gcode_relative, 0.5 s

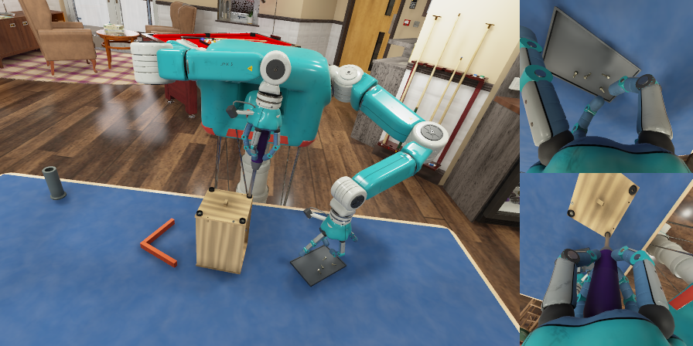R 396 18 329, 11 -7 -99, -94 32 -13, 25, tips 0 -19 123, 18 0 123, 0 19 122, -19 0 123. L 425 265 52, 0 0 -100, -89 -46 0, 14, tips 0 14 111, 96 0 109, 0 -14 111, -96 0 109. Base. Camera 1038 39 695, -83 -1 -55, -9 99 11

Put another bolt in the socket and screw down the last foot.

T1 G91 G1 X7.6 Y-14.0 Z8.9 A6.5 B3.5 C0.3 S10.1
T2 G91 G1 X0.0 Y0.0 Z0.0 A0.0 B0.0 C0.0 S14.1
